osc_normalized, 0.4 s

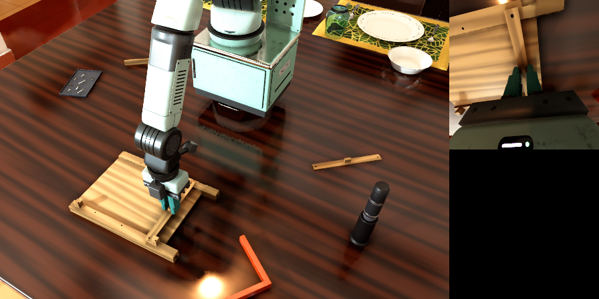R 484 56 40, -1 2 -100, -3 100 2, 16. Camera 919 451 813, -61 -34 -71, -49 87 0

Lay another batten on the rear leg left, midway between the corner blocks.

[-0.162, 0.132, 0.205, 0.000, -0.001, -0.053, 0.67]
